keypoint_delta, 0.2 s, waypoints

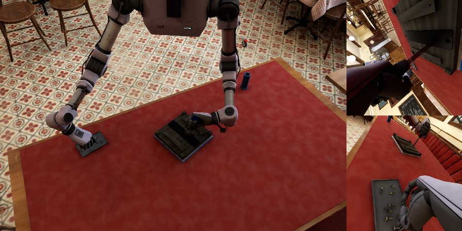R -442 1166 772, -9 100 2, 98 9 -15, 4, tips 15 33 108, 22 60 109, 5 43 74, -11 40 66, -27 38 59. L 63 1040 752, -70 14 -70, 68 -19 -71, 0, tips 35 -63 104, 21 -37 68, 5 -37 68, -11 -32 65, -25 -30 62. Base. Camera 1205, 0 77 64, 100 0 0

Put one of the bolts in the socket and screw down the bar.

R500500500496499501505500500t500500500i500500500m500500500r500500500l500500500 L501505501500497501500498501t500498498i501493490m500492487r499492486l498490484 B500500500
